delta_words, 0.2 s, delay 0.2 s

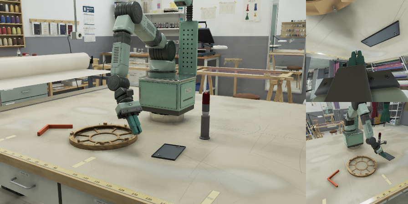R -64 373 1159, 37 76 -53, 83 -1 56, 6. Camera 465, 0 22 98, 100 0 0

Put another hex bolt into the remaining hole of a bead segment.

R left 48 down 1 away 17 tipnear 13 cw 9 tipright 7 close 6
